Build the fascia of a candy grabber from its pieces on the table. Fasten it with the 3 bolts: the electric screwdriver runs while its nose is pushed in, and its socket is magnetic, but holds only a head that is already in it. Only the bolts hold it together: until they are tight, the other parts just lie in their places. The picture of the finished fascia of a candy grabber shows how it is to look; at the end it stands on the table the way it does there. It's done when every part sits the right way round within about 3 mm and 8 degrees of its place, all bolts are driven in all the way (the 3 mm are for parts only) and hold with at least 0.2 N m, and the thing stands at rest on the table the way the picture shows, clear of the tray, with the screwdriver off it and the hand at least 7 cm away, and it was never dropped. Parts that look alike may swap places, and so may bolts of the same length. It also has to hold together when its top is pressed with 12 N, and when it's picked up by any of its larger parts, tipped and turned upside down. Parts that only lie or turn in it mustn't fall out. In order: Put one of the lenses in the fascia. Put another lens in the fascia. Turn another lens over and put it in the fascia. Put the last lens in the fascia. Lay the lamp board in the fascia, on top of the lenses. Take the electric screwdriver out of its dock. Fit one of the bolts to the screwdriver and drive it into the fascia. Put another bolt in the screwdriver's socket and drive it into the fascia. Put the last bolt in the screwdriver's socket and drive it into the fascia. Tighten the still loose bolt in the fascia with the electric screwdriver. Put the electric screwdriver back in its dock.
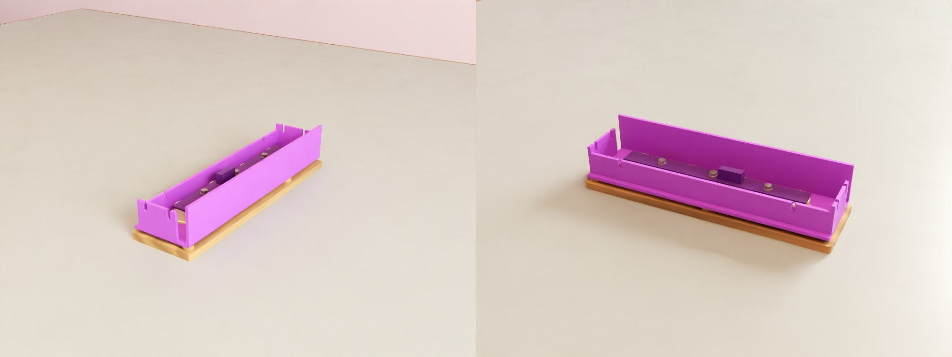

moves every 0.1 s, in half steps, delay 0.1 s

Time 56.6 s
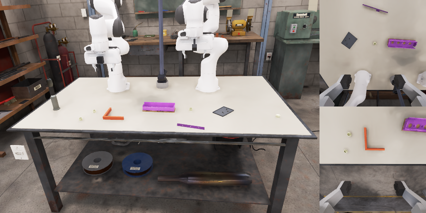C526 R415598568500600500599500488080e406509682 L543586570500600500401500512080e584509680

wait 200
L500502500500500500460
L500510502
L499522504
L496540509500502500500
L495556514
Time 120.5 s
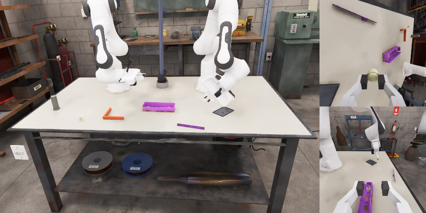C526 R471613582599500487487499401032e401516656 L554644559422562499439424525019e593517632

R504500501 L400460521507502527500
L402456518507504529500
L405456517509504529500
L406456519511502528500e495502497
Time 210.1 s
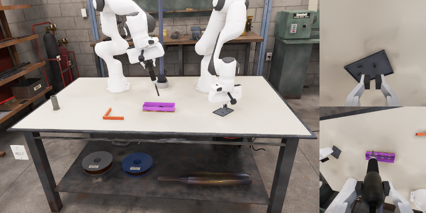C526 R480596568523597497405523518035e415511671 L588664564500600501407500462009e604522629

L499518496500474498500e504512483
L500516498500486498500
L500510500500494500500
hold
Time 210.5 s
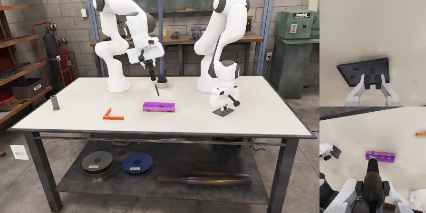C526 R480596568523597497405523518035e415511671 L588667564501600501413501450009e605524625

L500502500
hold
L500500500
hold
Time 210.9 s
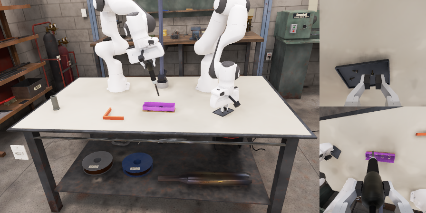C526 R480596568523597497405523518035e415511671 L588667564500600501413500450009e605524625

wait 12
L500502500
L500506500
L500510500
L500512500
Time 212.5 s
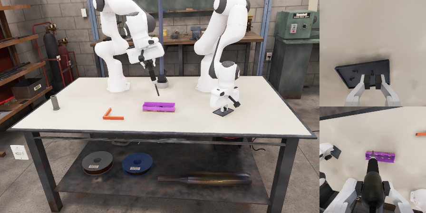C526 R480596568523597497405523518035e415511671 L588668564500600501413501450009e605525624

L500510500
L500510500
L500508500
L500508500
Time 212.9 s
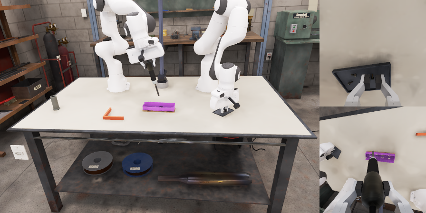C526 R480596568523597497405523518035e415511671 L588670564500600501413500450009e606526622

L500506500
L500506502
L500504500
L500504500
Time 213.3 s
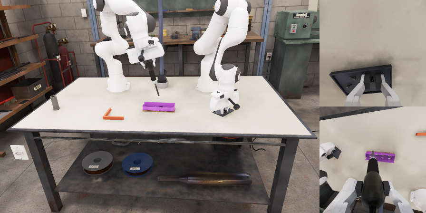C526 R480596568523597497405523518035e415511671 L588672564500600501413501450009e606527621

L500504500
L502504500
hold
hold
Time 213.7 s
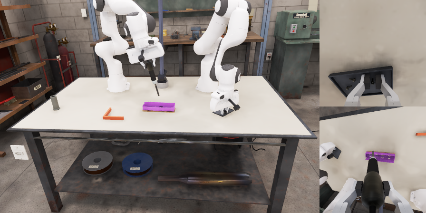C526 R480596568523597497405523518035e415511671 L589672564500600501413501450010e606528621

hold
hold
hold
L500500498500500500497
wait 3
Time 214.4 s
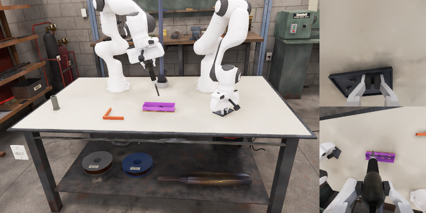C526 R480596568523597497405523518035e415511671 L589672564500600501413500450003e606528621

L500500500500500500497
hold
hold
hold
